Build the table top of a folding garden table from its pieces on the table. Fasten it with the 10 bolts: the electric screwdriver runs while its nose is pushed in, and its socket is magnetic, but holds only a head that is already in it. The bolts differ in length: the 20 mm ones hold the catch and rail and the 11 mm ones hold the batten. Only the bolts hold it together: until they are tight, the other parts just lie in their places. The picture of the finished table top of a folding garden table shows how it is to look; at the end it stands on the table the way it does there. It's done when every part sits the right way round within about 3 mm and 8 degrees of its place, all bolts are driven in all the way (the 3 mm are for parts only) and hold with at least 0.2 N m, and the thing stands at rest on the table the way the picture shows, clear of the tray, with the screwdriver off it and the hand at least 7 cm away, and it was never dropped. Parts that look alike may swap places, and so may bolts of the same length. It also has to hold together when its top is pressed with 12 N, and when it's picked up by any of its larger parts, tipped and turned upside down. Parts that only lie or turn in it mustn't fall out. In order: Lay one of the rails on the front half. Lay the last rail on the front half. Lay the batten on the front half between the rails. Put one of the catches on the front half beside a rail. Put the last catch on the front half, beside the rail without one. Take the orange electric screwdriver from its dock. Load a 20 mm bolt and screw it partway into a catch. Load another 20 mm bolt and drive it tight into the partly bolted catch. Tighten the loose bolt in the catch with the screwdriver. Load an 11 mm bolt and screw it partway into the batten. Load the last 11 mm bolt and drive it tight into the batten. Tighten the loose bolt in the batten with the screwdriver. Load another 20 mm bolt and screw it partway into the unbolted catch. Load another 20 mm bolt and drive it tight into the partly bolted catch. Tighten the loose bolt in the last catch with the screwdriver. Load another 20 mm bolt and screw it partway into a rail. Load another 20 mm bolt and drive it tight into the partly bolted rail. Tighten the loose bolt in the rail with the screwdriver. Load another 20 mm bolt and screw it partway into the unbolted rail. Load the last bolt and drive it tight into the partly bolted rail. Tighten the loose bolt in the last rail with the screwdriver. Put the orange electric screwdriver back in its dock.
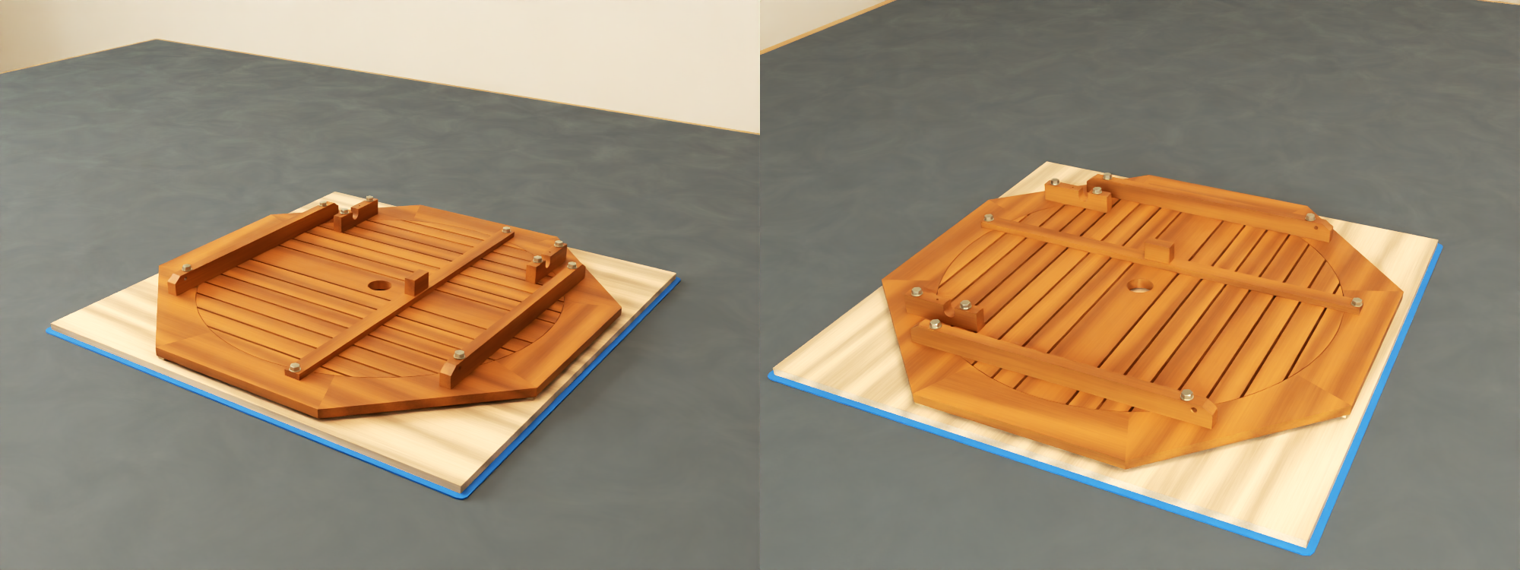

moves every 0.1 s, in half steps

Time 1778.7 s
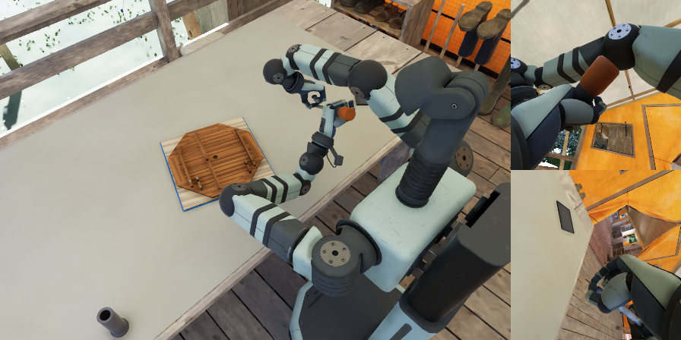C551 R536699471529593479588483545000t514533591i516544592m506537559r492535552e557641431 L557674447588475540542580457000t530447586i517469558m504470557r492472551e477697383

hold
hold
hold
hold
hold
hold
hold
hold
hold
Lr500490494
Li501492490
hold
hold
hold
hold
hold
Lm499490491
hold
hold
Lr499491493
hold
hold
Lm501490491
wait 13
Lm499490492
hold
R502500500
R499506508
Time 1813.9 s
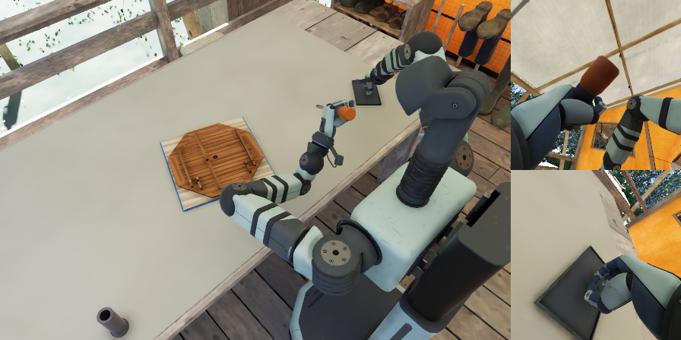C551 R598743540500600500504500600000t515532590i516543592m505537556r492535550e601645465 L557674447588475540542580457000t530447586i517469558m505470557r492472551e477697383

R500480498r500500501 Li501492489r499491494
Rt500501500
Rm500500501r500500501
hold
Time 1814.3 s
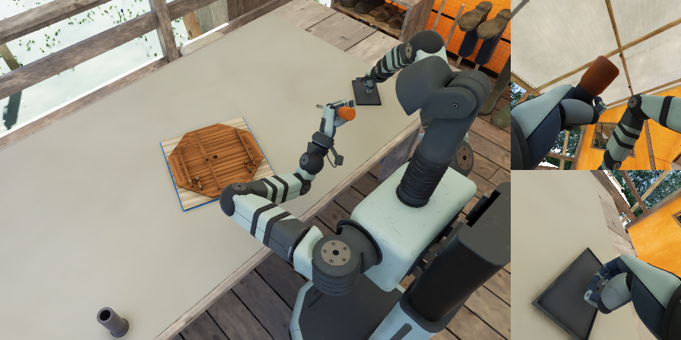C551 R598742541500600500504500600000t515532590i516543592m505537557r492535551e601644464 L557674447588475540542580457000t530447586i517469558m505470557r492471551e477697383

Ri500499499
Rm500500501r500500501
Lm499491491
hold
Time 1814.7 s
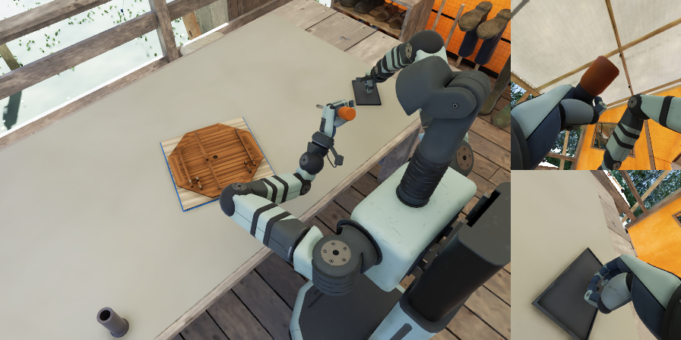C551 R598742541500600500504500600000t515532590i516543592m505537558r492535552e601644464 L557674447588475540542580457000t530447586i517469558m504470557r492471551e477697383

hold
Ri500498499
Li501492490
hold
Lm501491491
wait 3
Lr499491493
hold
hold
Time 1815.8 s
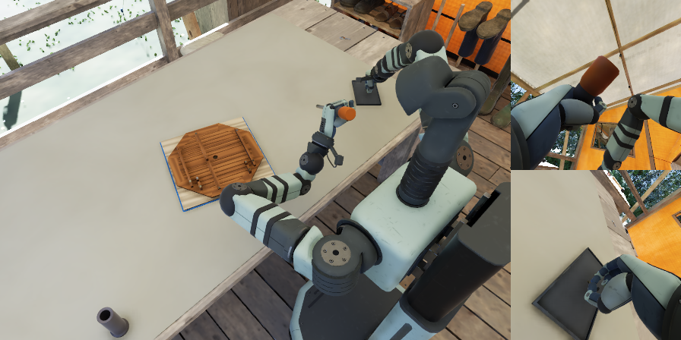C551 R598742541500600500504500600000t515532590i516543592m505537558r492535552e601644464 L557674447588475540542580457000t530447586i517469558m505470557r492472551e477697383

hold
hold
hold
hold
hold
hold
Lm500490492
hold
hold
hold
hold
hold
hold
Lr500490494
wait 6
Lm499491491r499491493
hold
hold
hold
Lm500491491
hold
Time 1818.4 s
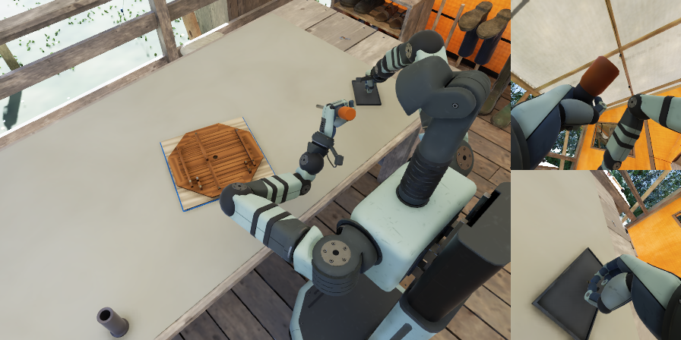C551 R598742541500600500504500600000t515532590i516543592m505537558r492535552e601644464 L557674447588475540542580457000t530447586i517469558m505470557r492472551e477697383

hold
Lm501491491
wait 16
Lm499490491
hold
hold
hold
R500492498 L501496492
R500482498 L504492486
R493472493498504502500 L500488486503502504500m501490492r499491494
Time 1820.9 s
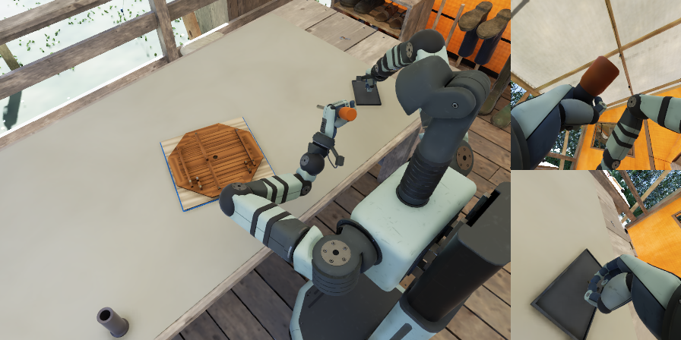C551 R598739541500600500504500600000t515532590i516543592m505537558r492535552e602643464 L558674445588475540542580457000t530447586i517469558m504470557r492472551e477696383

R482466484494510503500 L489488489509504509500
R471468476488514502500 L478492497514506514500
R467474472485518504500 L471496508520508517500
R465480471485518506500 L468498516522510519500
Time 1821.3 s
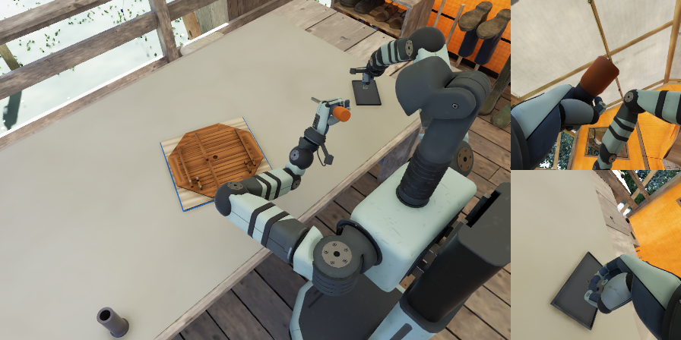C551 R592734536496600491515509598000t515532590i516543592m505537558r492535552e599639460 L553673446592480533531589466000t530447586i517469558m505470557r492471551e474692381

R465480471485518506500 L466498516522510521500m500491491
R465480473485520504500 L468498512520510519500
R463480473483520504500 L473498509516508514500
R463480473483518504500 L481498506513506512500
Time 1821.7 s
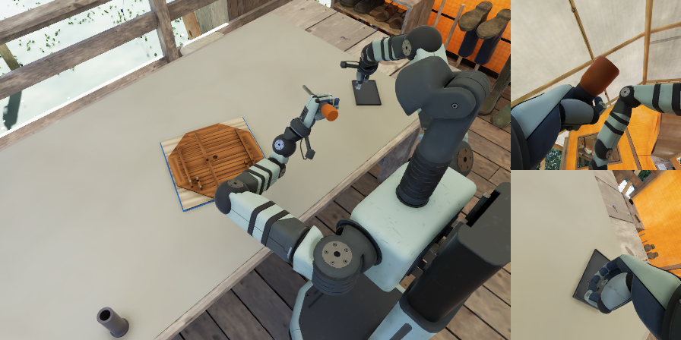C551 R584730531491598482527520594000t515532590i516543592m505537558r492535552e596637457 L547673449596487525519595476000t530447586i517469558m505470557r492471551e475691382

R465480473485518506500 L488496502509504509500
R467480474485520506500 L494496499
R467478474485520504500
R465480473485518504500
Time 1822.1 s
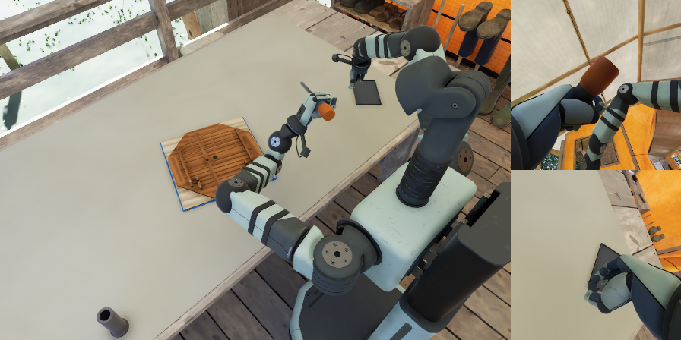C551 R576726525483594472541533585000t515532590i516543592m505537558r492535552e593635455 L546673449597490523515597479000t530447586i517469558m505470557r492471551e475690382

R463482473485518506500
R463482471485518506500
R466480469485520506500
R466480469483520506500
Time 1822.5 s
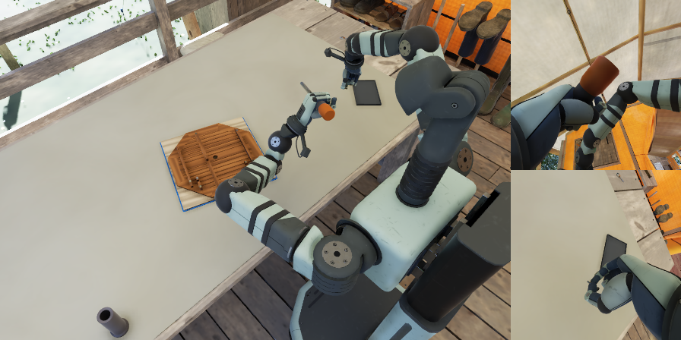C551 R568722519474590464550544574000t515532590i516543592m505537558r492535552e592635454 L545673450597489523515597479000t530447586i517469558m505470557r492471551e475690382

R468480470483518504500 Li501493489
R465480471485518504500
R465480471485518506500
R465480471485518506500
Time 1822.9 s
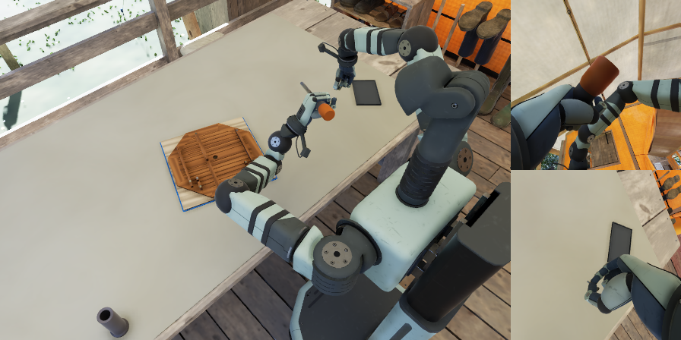C551 R560718513465584458558554561000t515532590i516543592m505537558r492535552e591635454 L545673449597489523516597479000t530447586i517469558m505470557r492471551e475691382

R465480471485520504500
R465482471485520504500
R465484471483518506500
R467482472483518506500
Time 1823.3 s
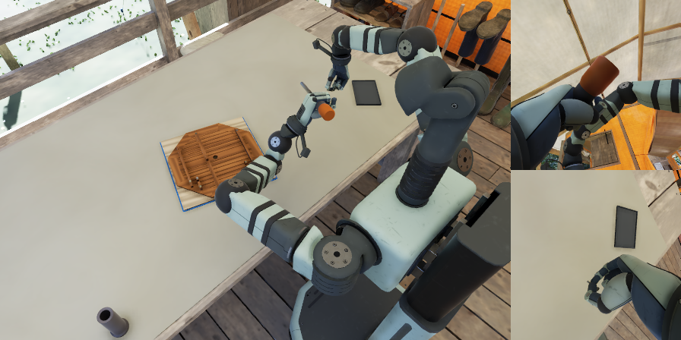C551 R552714507456577454564563545000t515532590i516543592m505537558r492535552e591635455 L545673449597489523516597479000t530447586i517469558m505470557r492471551e475690382

R468482470485518506500
R468480468485520506500
R466478469485520506500t500502499 Lm499491491
R463480471485518504500
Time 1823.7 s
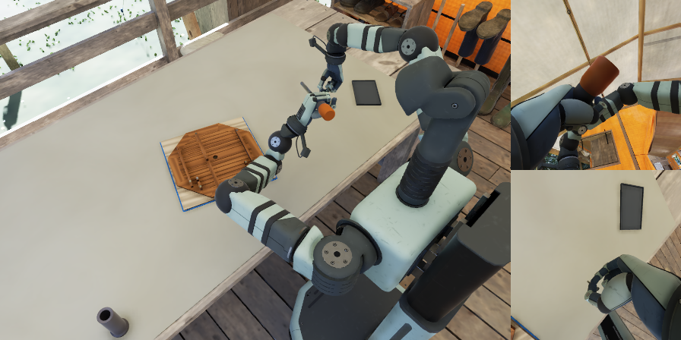C551 R544710501446570453566570528000t515532590i516543592m505537558r492535552e592636455 L546673449597489523515597479000t530447586i517469558m504470557r492471551e475690382

R466484469485518504500
R466482467485518506500 Li502492490r500491493
R468480468483518506500
R470480468483520506500
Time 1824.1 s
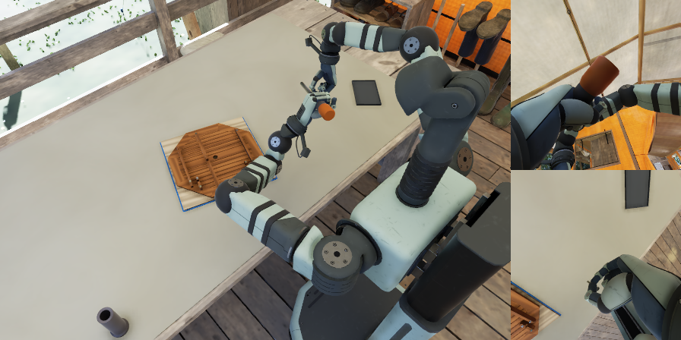C551 R536706495437562453566574510000t515532590i516543592m505537558r492535552e593637457 L545673449597489523516597479000t530447586i517469558m504470557r492472551e475690382

R470482470485520506500 Lm501491491
R468482470485518506500 Li501492490
R468484470485518504500
R466482469485518504500
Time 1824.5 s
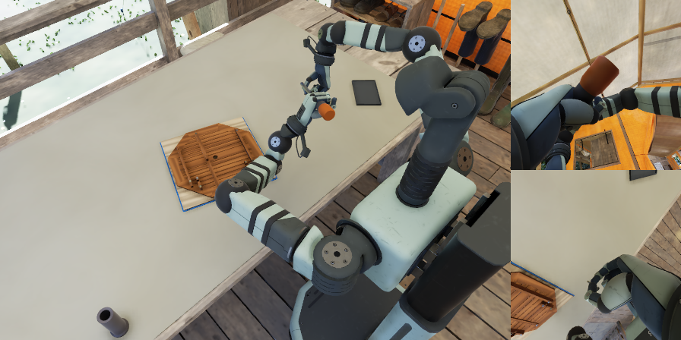C551 R529702489428555457564577492000t515532590i516543592m505537558r492535552e596638459 L545673449597489523516597479000t530447586i517469558m505470557r492472551e475690382

R464480469485520506500
R465482471485518506500
R469484472485516504500
R477488477489514505500 Lm500490492
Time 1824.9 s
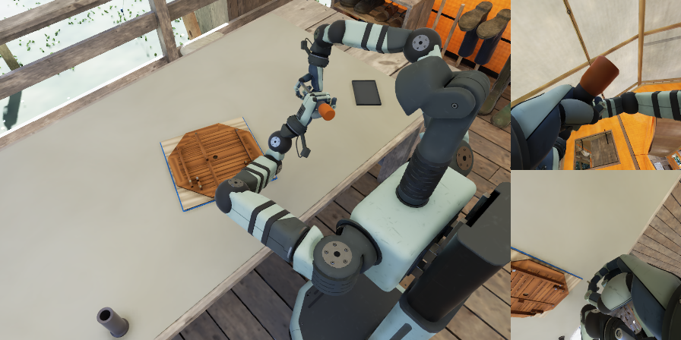C551 R521699483421547461559577476000t515532590i516543592m505537558r492535552e598641461 L545673449597489523516597479000t530447586i517469558m505470557r492472551e475690382

R484492484494510503500
R493494491496504501500 Lr499490494
R497496496
hold
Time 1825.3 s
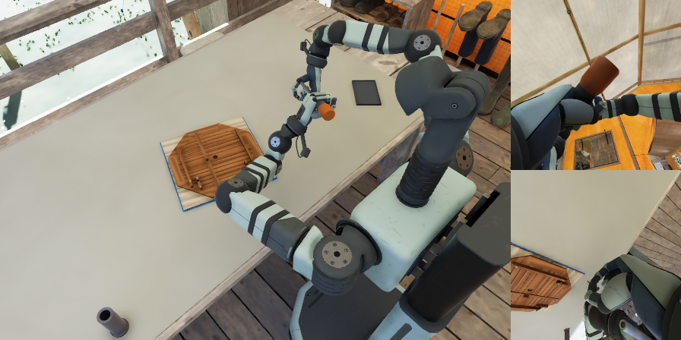C551 R520698482419546462557577472000t515532590i516543592m505537558r492535552e599642462 L545673449597489523516597479000t530447586i517469558m505470557r492471551e475690382

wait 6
Li500492490
Lm499491491r499491493
hold
hold
Li501492490
R501498496500502500500
hold
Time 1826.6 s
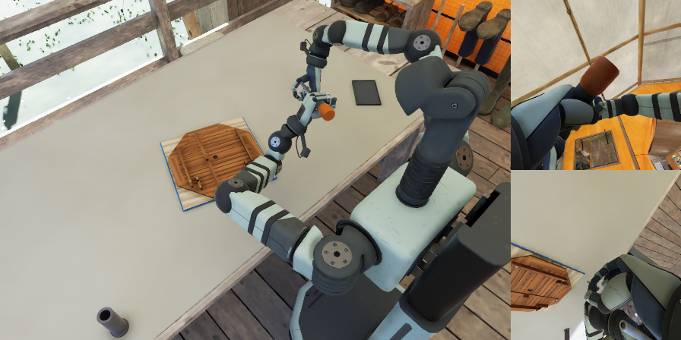C551 R520698482419546462557577472000t515532590i516543592m505537558r492535552e599642463 L545673449597489523516597479000t530447586i516469558m504470557r492471551e475690382

Lm501491491
Li502492490
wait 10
Li501492490
hold
hold
hold
hold
hold
hold
Lm499490492r499490494
hold
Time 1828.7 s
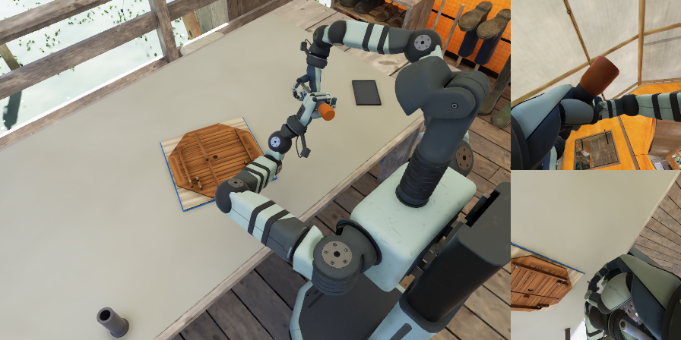C551 R520698482419545463557577471000t515532590i516543592m505537558r492535552e599642463 L545673449597489523516597479000t530447586i517469558m505470557r492472551e475690382

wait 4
Lm501491491
Lr500491493
hold
hold
hold
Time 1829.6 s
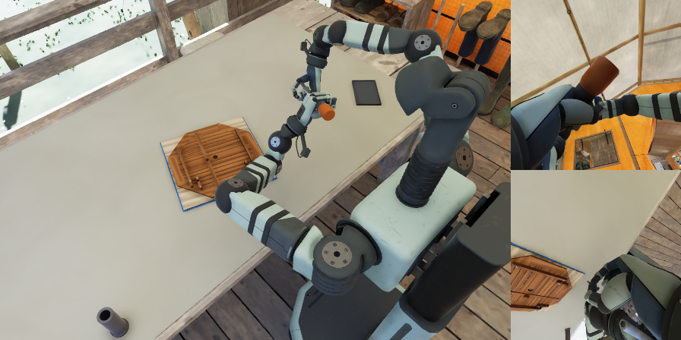C551 R520698482419545463557577471000t515532590i516543592m505537558r492535552e599642463 L545673449597489523516597479000t530447586i517469558m505470557r492472551e475690382

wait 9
L502498498500498500500r499491494
L502496500498496498500
L504494501495494495500
L507490505489488491500
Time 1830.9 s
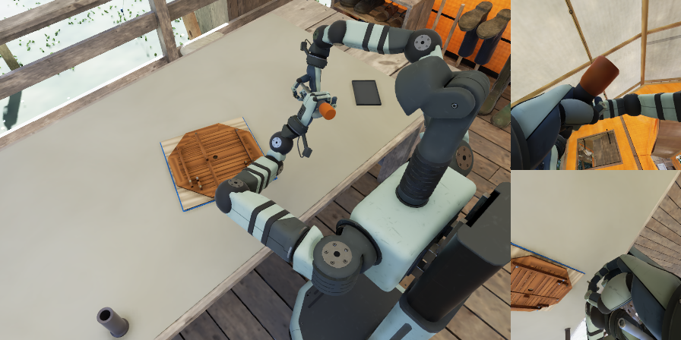C551 R520698482419545463557577471000t515532590i516543592m505537558r492535552e599642463 L546673450596488526518596477000t530447586i517469558m505470557r492471551e475691382

L511490507483482488500i500492489m499491491
L511490509480478485500
L511490511480476483500
L510490513480476481500
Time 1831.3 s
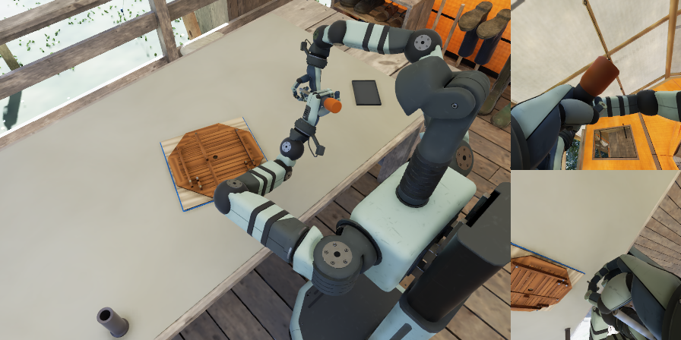C551 R520698482419545463557577472000t515532590i516543592m505537558r492535552e599642463 L548671453589482542533589468000t530447586i516469558m504470557r492471551e474690381

L510494515480478483500i501492490r499491493
L503502521483482488500
L497508522489488493500m501491491
L491510519i502492490
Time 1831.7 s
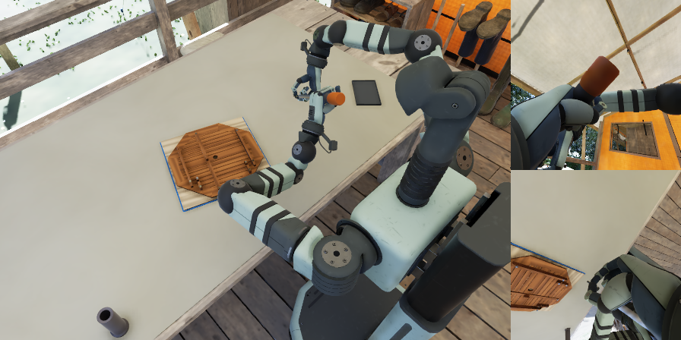C551 R520698482419545463557577471000t515532590i516543592m505537558r492535552e599642463 L548671458581479555546581463000t530447586i516469558m504470557r492472551e476693383

L493508511
L498504504
L500500498
hold
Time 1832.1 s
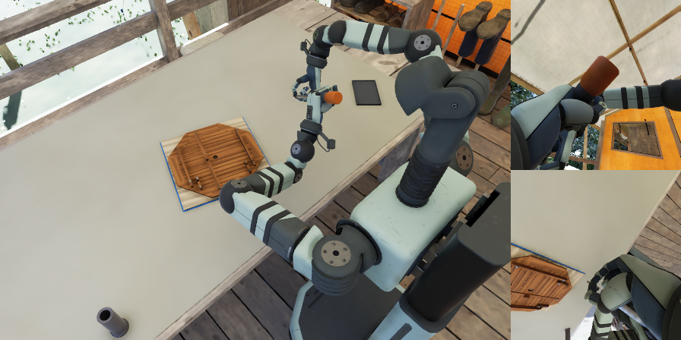C551 R520698482419546463557577472000t515532590i516543592m505537558r492535552e599642463 L547673461580479556547580463000t530447586i517469558m505470557r492472551e477694384

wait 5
Lm500490492
Lr500490494
hold
hold
Li501492490
hold
hold
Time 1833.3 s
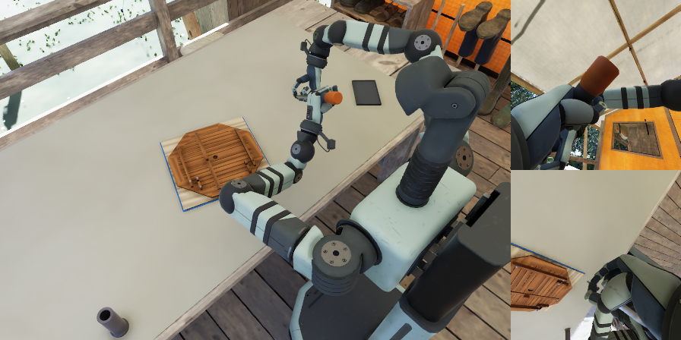C551 R520698482419545463557577471000t515532590i516543592m505537558r492535552e599642463 L547673461580479556547580463000t530447586i517469558m505470557r492471551e477694384

hold
Lr499491493
hold
hold
Lm500491491
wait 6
Rt499501500
hold
hold
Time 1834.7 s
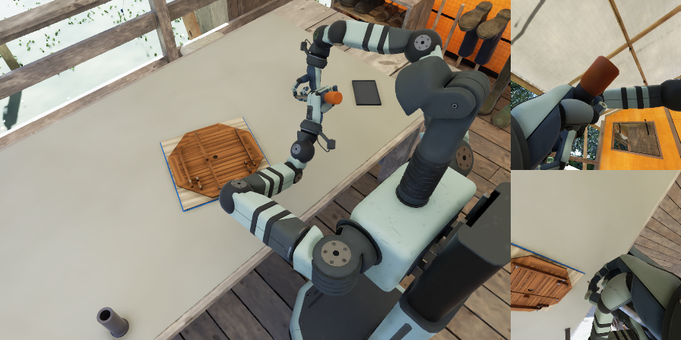C551 R520698482419545463557577471000t514532591i516543592m505537558r492535552e599642463 L547673461580479556547580463000t530447586i517469558m505470557r492472551e477694384

Rt500501499
hold
hold
hold
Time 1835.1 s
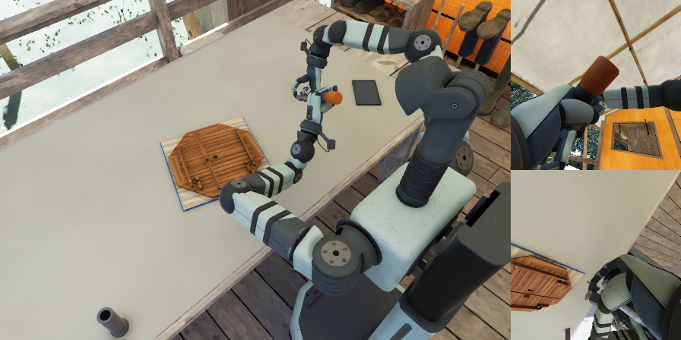C551 R520698482419545463557577471000t514532590i516543592m505537558r492535552e599642463 L547673461580479556547580463000t530447586i517469558m505470557r492472551e477694384

hold
hold
hold
hold
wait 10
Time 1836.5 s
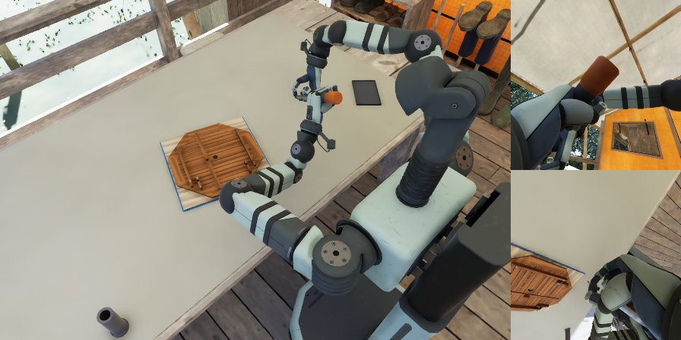C551 R520698482419545463557577471000t514532590i516543592m505537558r492535552e599642463 L547673461580479556547580463000t530447586i517469558m505470557r492472551e477694384

Rt501501500
hold
hold
hold
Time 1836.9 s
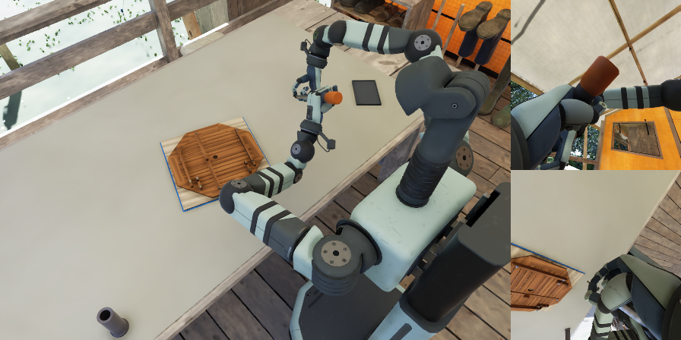C551 R520698482419545463557577471000t515532591i516543592m505537558r492535552e599642463 L547673461580479556547580463000t530447586i517469558m505470557r492472551e477694384

hold
R503496494
R503496492500498498500 Lm499490491
R503496492
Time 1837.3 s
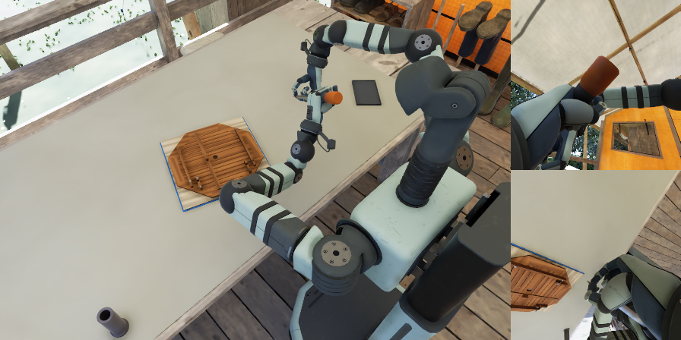C551 R520698482420546462557577472000t515532591i516543592m505537558r492535552e599642462 L547673461580479556547580463000t530447586i517469558m504470557r492472551e477694384

R501496492500498498500
R501496492
R503496494
hold
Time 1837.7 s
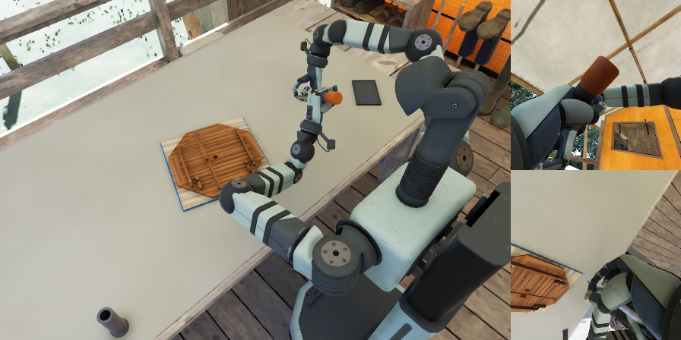C551 R520697481420547462558577472000t515532591i516543592m505537558r492535552e599641462 L547673461580479556547580463000t530447586i517469558m504470557r492472551e477694384

R502498496 Lm501490492
hold
R501498496t500502499
hold
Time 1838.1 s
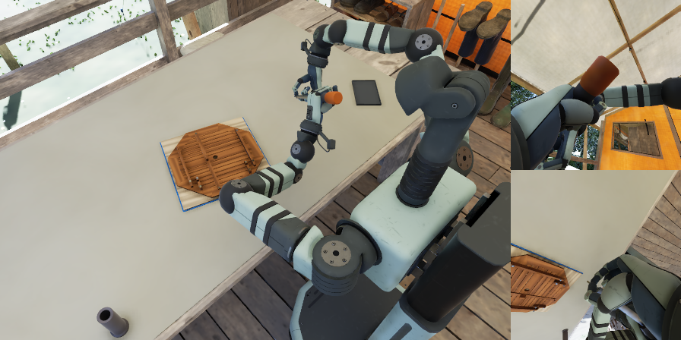C551 R520697481420547462558577472000t515532591i516543592m505537558r492535552e599641462 L547673461580479556547580463000t530447586i517469558m505470557r492472551e477694384

R501498494
Lm500491491
hold
hold
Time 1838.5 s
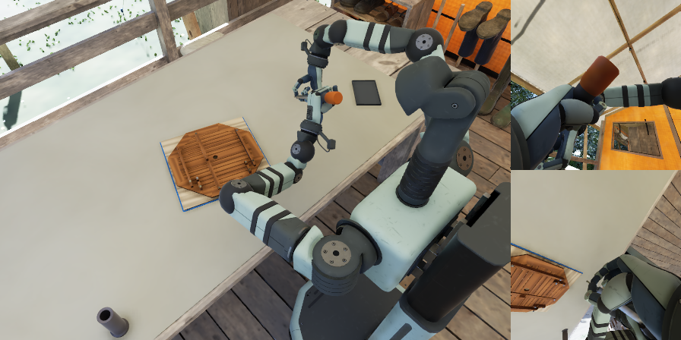C551 R520697481420547462558577472000t515532591i516543592m505537558r492535552e600641462 L547673461580479556547580463000t530447586i517469558m505470557r492472551e477694384

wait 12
Li501492489
hold
hold
hold
hold
hold
hold
hold
Li501492490
hold
hold
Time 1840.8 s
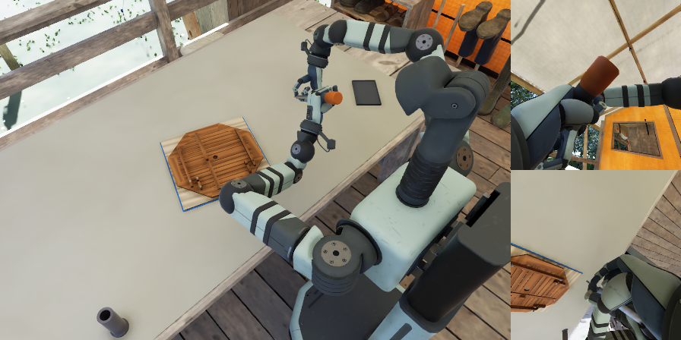C551 R520697481420547462558577472000t515532591i516543592m505537558r492535552e600641462 L547673461580479556547580463000t530447586i517469558m505470557r492472551e477694384

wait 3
Lr499490494
hold
hold
Lm499490492
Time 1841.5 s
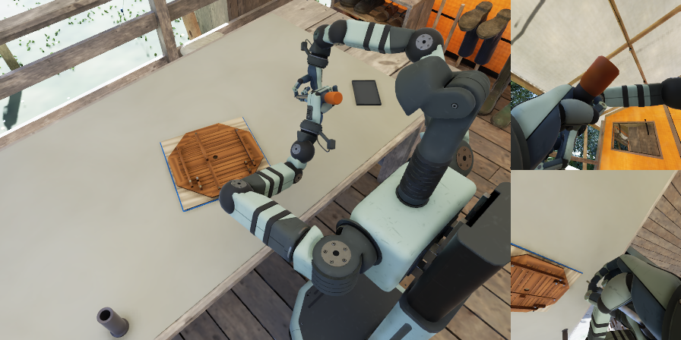C551 R520697481420547462558577472000t515532591i516543592m505537558r492535552e600641462 L547673461580479556547580463000t530447586i517469558m505470557r492471551e477694384

hold
hold
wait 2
Lm501491491r499491493
hold
